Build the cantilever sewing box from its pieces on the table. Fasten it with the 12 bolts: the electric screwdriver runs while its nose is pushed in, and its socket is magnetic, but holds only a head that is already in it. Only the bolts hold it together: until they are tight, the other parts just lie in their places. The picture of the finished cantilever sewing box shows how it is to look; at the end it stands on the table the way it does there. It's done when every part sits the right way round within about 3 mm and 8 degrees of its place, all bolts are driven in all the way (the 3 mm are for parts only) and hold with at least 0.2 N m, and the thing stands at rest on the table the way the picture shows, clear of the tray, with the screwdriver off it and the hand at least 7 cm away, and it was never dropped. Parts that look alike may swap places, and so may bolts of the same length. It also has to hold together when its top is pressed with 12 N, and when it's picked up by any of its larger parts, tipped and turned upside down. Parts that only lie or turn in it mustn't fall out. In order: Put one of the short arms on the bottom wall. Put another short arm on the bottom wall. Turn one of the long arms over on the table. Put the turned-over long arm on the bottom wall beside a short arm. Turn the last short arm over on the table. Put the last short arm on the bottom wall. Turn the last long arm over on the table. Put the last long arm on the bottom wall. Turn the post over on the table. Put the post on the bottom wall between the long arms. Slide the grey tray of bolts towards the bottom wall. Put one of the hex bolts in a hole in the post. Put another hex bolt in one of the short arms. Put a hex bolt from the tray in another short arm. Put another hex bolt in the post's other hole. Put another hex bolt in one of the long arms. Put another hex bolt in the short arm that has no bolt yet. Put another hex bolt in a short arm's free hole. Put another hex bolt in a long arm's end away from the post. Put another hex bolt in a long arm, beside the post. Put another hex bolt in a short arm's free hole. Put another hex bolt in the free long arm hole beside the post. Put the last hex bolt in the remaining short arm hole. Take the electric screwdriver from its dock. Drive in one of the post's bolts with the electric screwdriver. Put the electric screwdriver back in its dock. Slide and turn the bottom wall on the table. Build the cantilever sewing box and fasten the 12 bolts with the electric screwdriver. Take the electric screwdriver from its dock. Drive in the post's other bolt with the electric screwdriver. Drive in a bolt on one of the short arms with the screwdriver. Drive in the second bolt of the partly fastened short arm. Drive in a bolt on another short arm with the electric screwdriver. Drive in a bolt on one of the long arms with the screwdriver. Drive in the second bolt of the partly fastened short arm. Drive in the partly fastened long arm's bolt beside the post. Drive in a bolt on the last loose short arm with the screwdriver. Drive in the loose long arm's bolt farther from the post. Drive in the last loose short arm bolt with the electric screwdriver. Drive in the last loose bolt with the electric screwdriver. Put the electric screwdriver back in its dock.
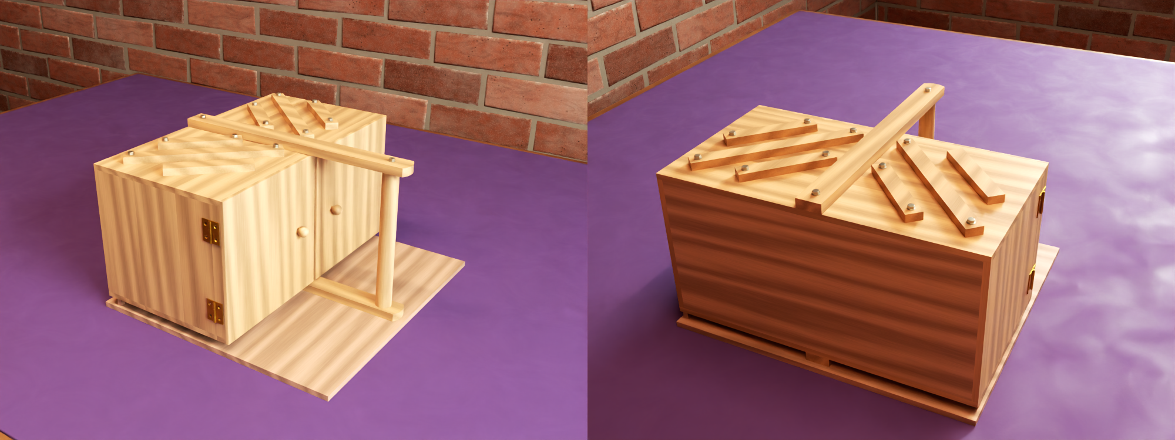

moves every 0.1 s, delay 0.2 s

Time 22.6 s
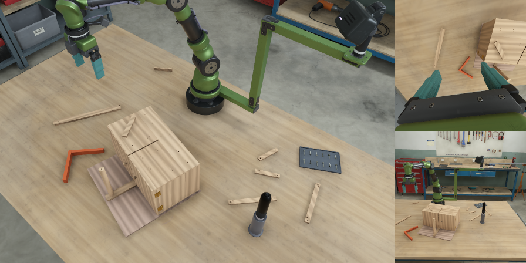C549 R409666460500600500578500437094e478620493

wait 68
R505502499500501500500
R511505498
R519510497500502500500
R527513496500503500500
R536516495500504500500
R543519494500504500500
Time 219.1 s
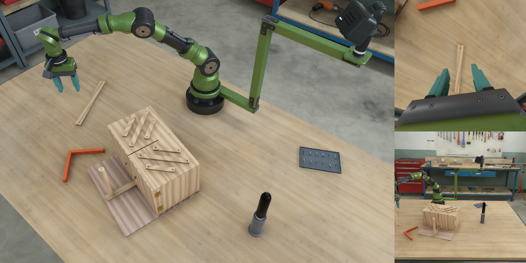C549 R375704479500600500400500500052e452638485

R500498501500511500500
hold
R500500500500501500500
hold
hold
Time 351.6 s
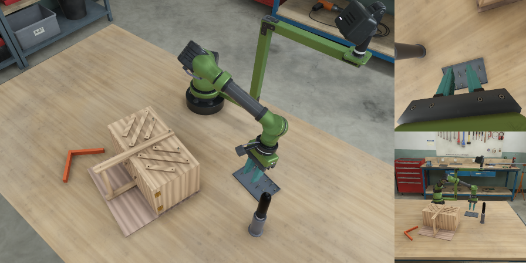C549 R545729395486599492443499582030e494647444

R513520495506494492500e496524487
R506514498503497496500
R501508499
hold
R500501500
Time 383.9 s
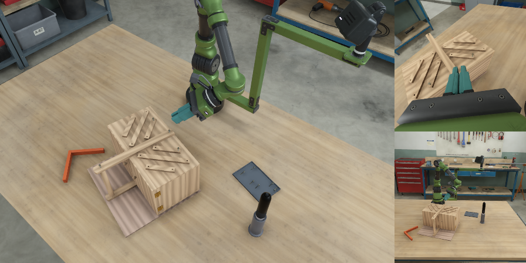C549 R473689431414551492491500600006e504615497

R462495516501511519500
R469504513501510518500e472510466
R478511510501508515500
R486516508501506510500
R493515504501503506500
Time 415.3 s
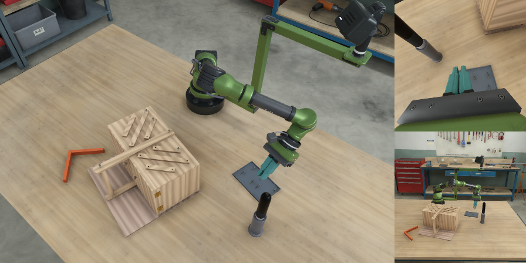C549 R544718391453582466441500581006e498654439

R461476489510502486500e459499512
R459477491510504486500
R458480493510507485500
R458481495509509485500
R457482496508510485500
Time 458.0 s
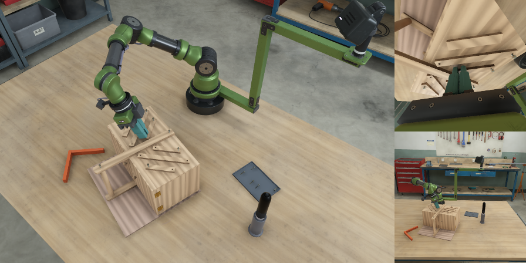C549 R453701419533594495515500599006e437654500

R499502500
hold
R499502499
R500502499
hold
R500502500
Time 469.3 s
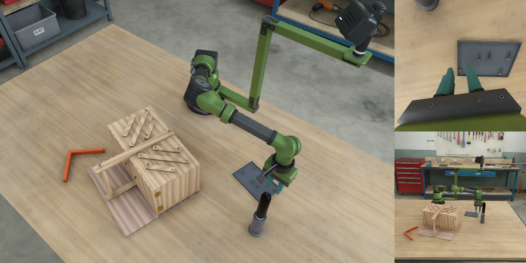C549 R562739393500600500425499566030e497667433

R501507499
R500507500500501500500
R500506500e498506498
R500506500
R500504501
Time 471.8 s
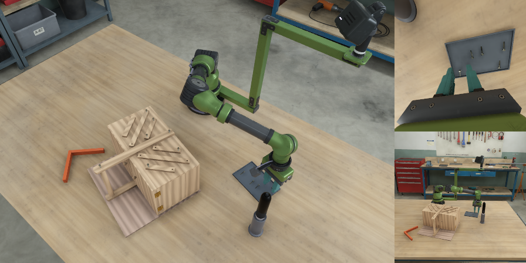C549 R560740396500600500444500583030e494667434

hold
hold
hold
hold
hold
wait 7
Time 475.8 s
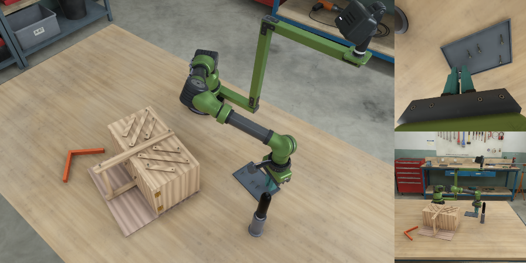C549 R560742396500600501456499590010e494668433

R500506500
R500505500
R500504500
hold
hold
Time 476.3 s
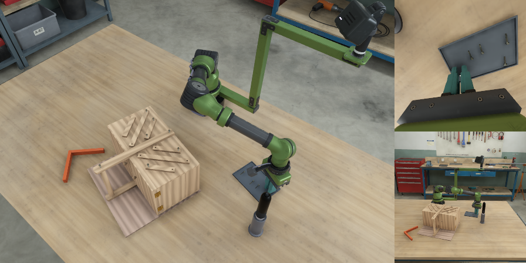C549 R560745396500600501456499590010e494669433

R500501500500500500490
hold
hold
hold
hold
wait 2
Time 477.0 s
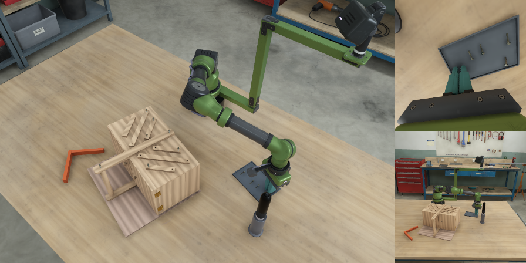C549 R560745396500600500456500590006e494669433

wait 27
R500499500
R500497500
R498490499498500502500e501495501
R494483499497500505500
R487476498495500510500
R480469497493500515500
R472464497491500519500
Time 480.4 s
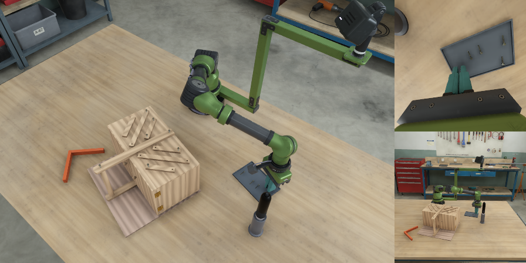C549 R558740395495600497456500590006e496664435

R465461496491500521500e510465518
R461461495491500521500
R460462495491500520500
R459462495491500519500
R458463495491500518500e500475522
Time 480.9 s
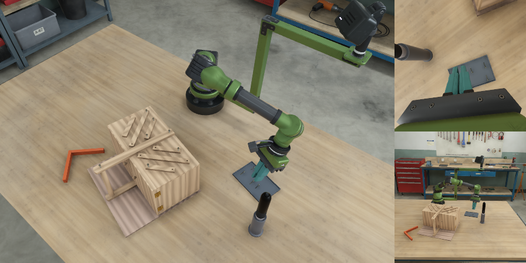C549 R541720393461590481456500590006e500645445

R456465495491500518500
R455466494491500519500
R456467495491500519500
R456468496491500520500
R456472497489500522500e501488515
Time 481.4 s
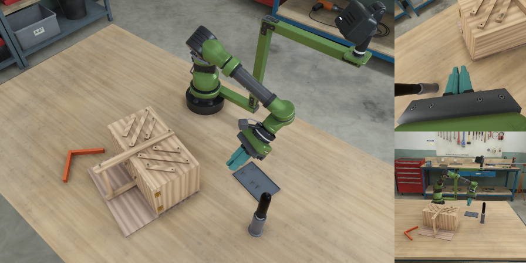C549 R517701390434567467456500590006e500632457

R458477498489499523500
R464486498489499522500
R472494499490500520500
R481502499492500516500
R489507499494500511500
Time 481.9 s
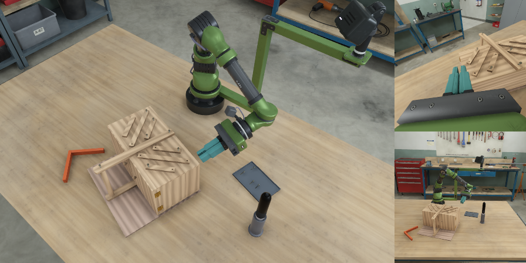C549 R495689389415528456455500589006e502629461

R495508500497500506500
R498507500
R500504500
hold
hold
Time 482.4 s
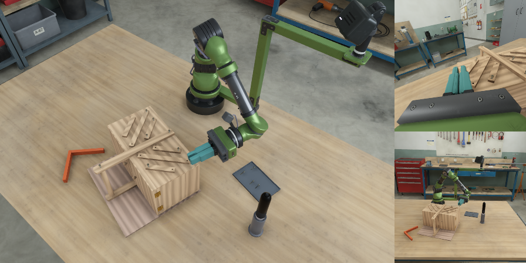C549 R491692389412512455455500589006e504632457

hold
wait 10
R499501502
R498501504
R496501507
R494501510
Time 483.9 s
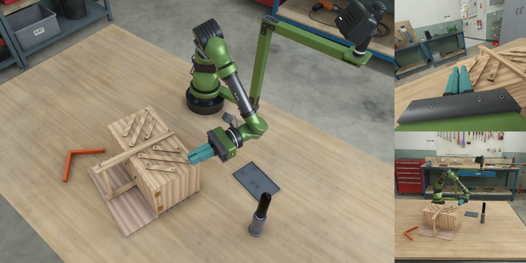C549 R490692389412513455455500589006e504631458

R494502511e494497504
R495503510
R496503507
R498503503
R499503501
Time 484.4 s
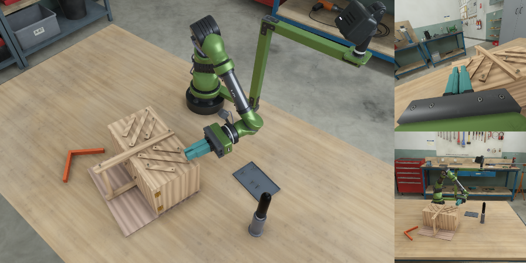C549 R488693394412513455454500589006e502630460

R500503500
R500503500
R500503500
R500503500
R500502500
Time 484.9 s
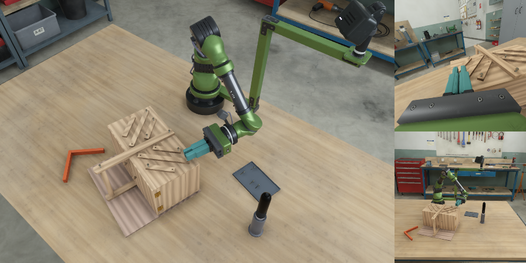C549 R488695394412513455455500589006e502631459

hold
hold
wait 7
R500501500
hold
R501502500
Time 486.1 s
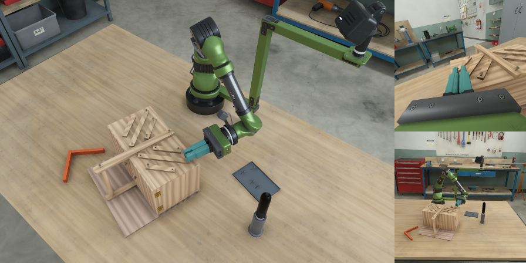C549 R488696394412513455455500589006e502631458

R500503500
R500503500
R500504500
hold
R500502499
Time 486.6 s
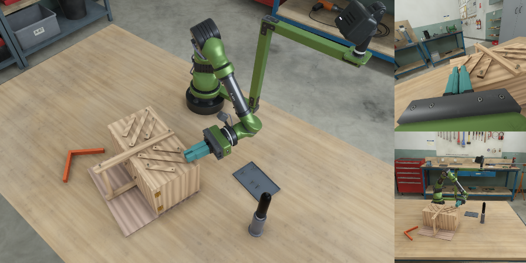C549 R488697394412513455455500589006e502632457

R500502499
R500502500
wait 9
R501502501
hold
hold
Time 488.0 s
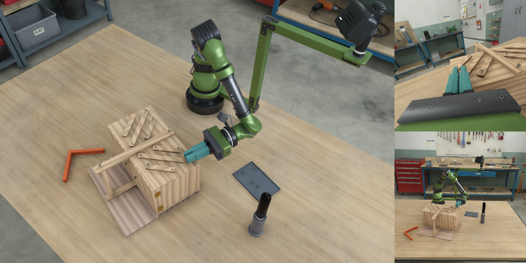C549 R488697394412512455455500589006e503632457

hold
R499501500
hold
hold
R500501499
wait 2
R501501499
R501501500
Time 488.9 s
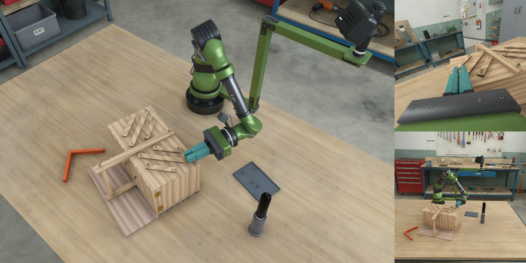C549 R488697394411512455455500589006e503632457

R501501501
hold
R500501500
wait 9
R500501500500500500514
R500500500500500500507
hold
hold
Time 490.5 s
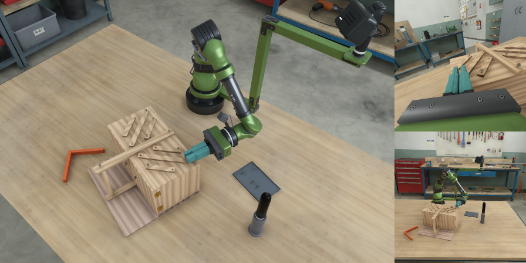C549 R488697394412512455455500589006e503632457

hold
hold
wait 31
R500498500
R500495500
R502490501
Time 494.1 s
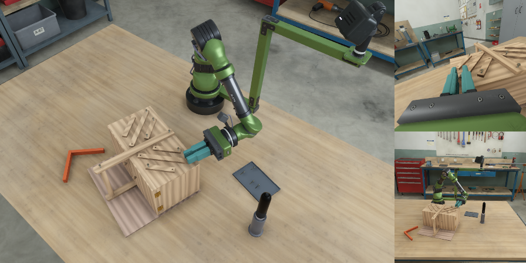C549 R488697394412512455455500589013e503632457

R505486502501500499500
R511483504502499497500
R518483508502499495500
R527490512503498494500e503492512
R534500515503498494500
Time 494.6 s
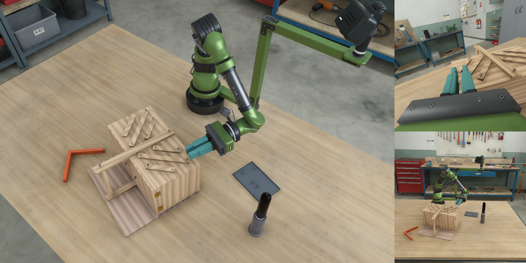C549 R490692395412515455454500589013e503628462

R538512516503499494500
R541520516503499494517
R540525516503499495500
R539527516503499495500
R537529515503499495500e517517481
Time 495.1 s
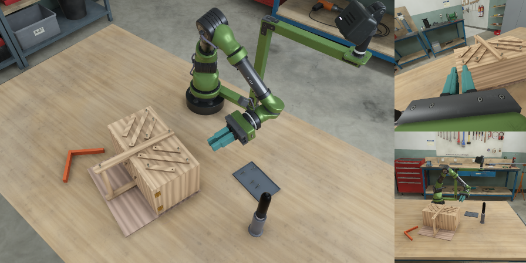C549 R509694403416527453451500587013e508628463

R536530514503498495500
R536532513503498495500
R535533513503499496500
R533533513503499496500
R532534514503498495500e519526484
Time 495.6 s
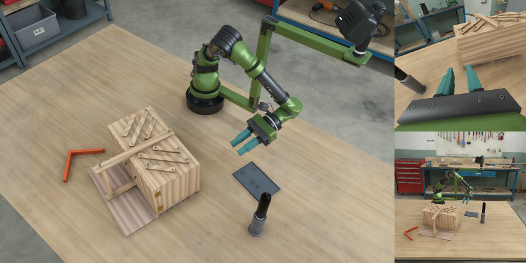C549 R531711412420538453449500586030e522639452

R531535514503498494500
R529534512503499494500
R524530510503499494500
R518525507503498495500
R510517504502499497500
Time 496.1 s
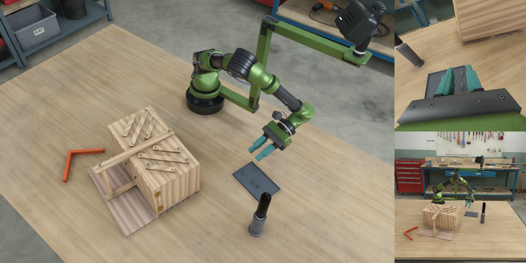C549 R548730419425547453447500585030e532653445

R505511501
Re498506496
R500501500
hold
hold
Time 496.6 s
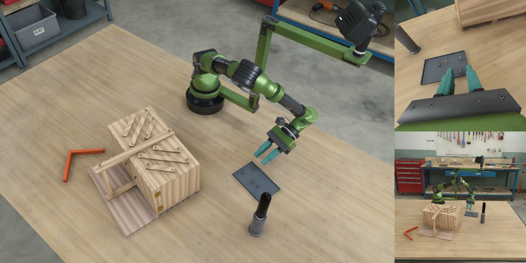C549 R552737421428551454446500584030e534657444

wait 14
R500501500500500500481
R498503499
R496504497
R495506496
R494508496
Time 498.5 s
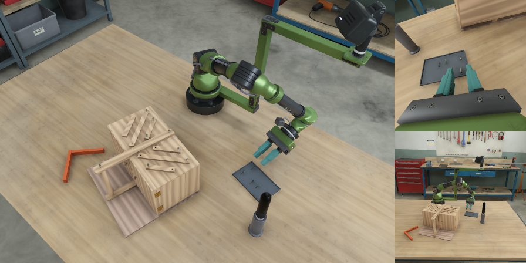C549 R551737420428551454446500584023e533658443

R494508496
R495506496
R496506497
R496505498
R497504499
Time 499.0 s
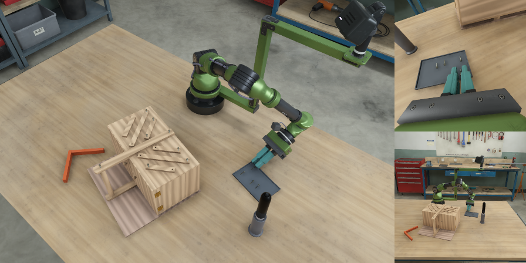C549 R548741418428551454446500584011e532660441

R498503499
hold
R499501499500500499489
hold
hold
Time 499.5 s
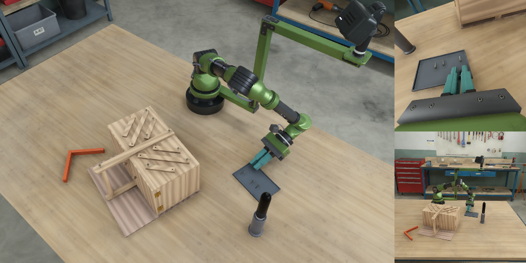C549 R547742418428551454446500584011e531661441

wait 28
R500500500
R500498499
R500494499501500499500
R498487500502500498500
R494480501503500495500
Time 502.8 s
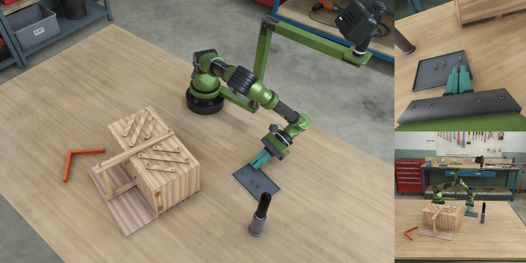C549 R547742418428552454446500584006e530660441

R490473501505500491500e464476503
R484469501508500488500
R478466500510500485500
R474466499511500483500e431475516
R470468499511501484500
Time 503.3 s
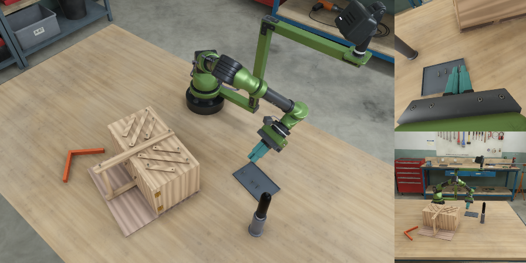C549 R542728418438567460446500584006e508646444

R467470499511501485500e434487526
R465471499510500485500
R464473500509500486500
R463475499509501487500e449503532
R462476499509503487500
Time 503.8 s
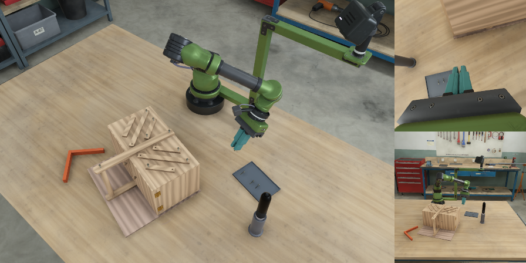C549 R525711418462589475445500584006e473639459

R461477499508505487500
R460478498508506487500
R458478498508507487500e473509527
R458478499507509487500
R459480500507510486500
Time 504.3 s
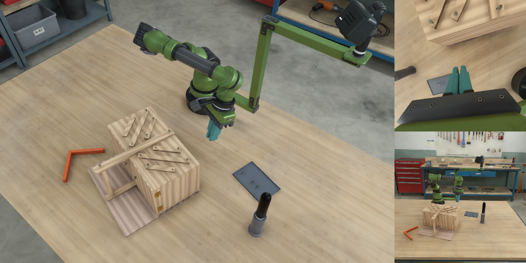C549 R506700417483598490451500587006e456642472

R459481499507510486500
R459482497506510485500e488507514
R459482496505511485500
R458483495505511485500
R457485494504511487500
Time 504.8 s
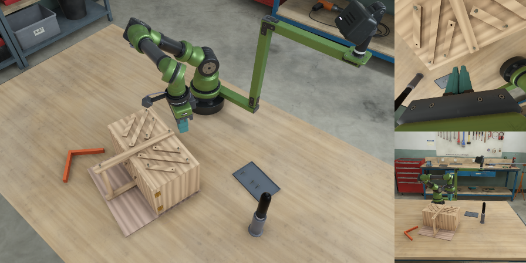C549 R481687416513599504469500595006e445647485

R455489494502512490500e496506501
R455494495501514493500
R456499496501516496500
R460506496500516499500
R465515497500515500500
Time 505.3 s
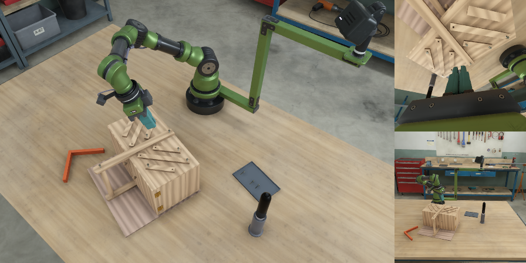C549 R460681413534594504489500599006e443649486

R473520498500512500500
R483521498500508500500e489516504
R491517499500505501500
R496511500
R499506500
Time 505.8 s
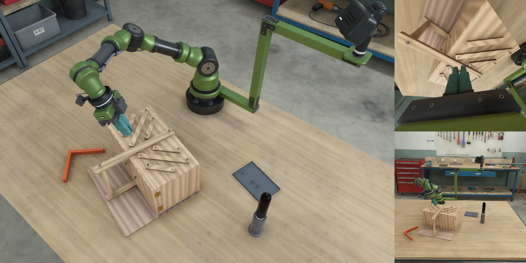C549 R443690412535594496514499599006e438656488

hold
hold
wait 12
R500501500
R500503500
R500506500
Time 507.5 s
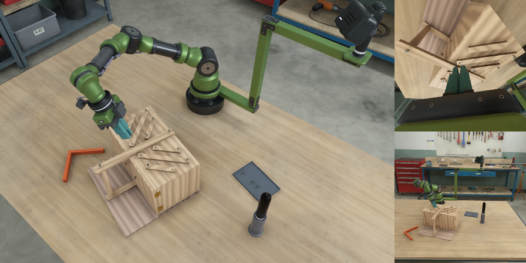C549 R442692412534594495515500599006e438656488

R500510500
R500513500
R500511500
R500507500
R499504500
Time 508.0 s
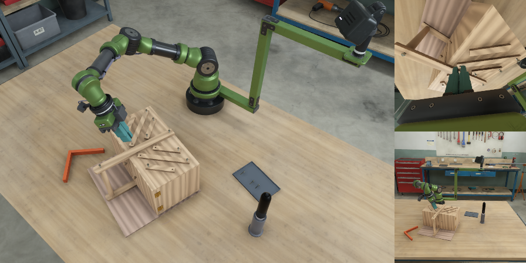C549 R442696411534594495515500599006e437658489

R500504500
R500503500
R500502500
R500502500
hold
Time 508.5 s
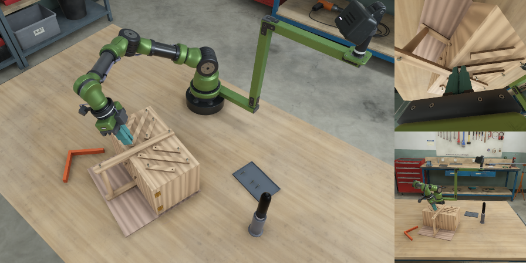C549 R442699411534594495515500599006e436660489

hold
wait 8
R500501501
R500502501
R500503500
R500503499
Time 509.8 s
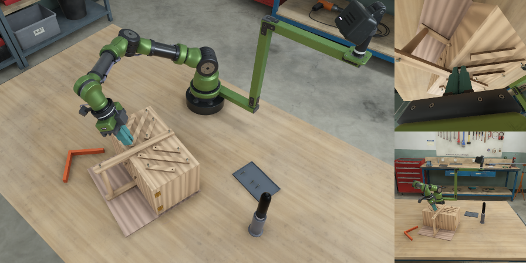C549 R442700412534594495515500599006e436660490

R500503500
R500502500
R500502500
R500502500
hold
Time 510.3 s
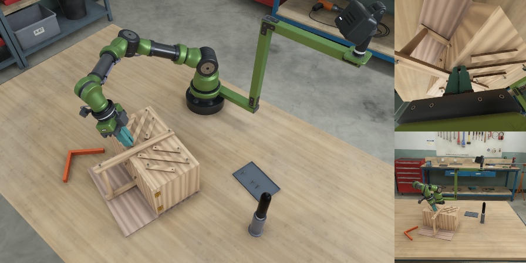C549 R442701412534594495515500599006e435661490

hold
hold
hold
hold
hold
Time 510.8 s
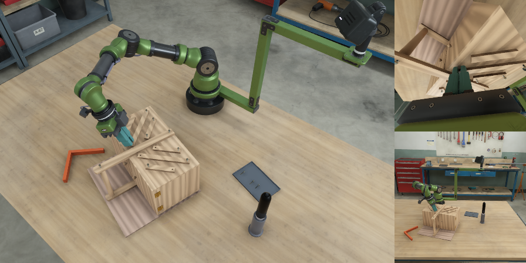C549 R442701412535594495515500599006e435661490

hold
hold
hold
R500502500
R501502499
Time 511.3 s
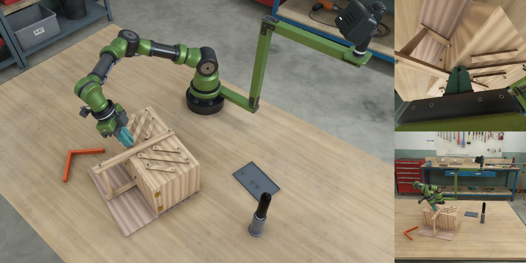C549 R442701412535594495515500599006e435661490

hold
hold
R501502500
R501502501
R500502501
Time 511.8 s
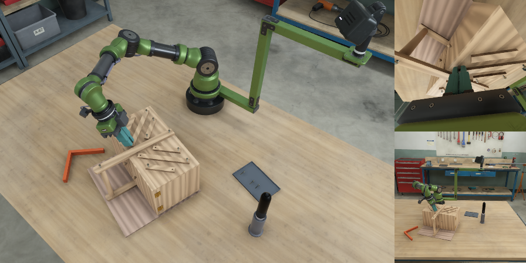C549 R442701412534594495515499599006e435661490

hold
R499502500
hold
hold
R499502499
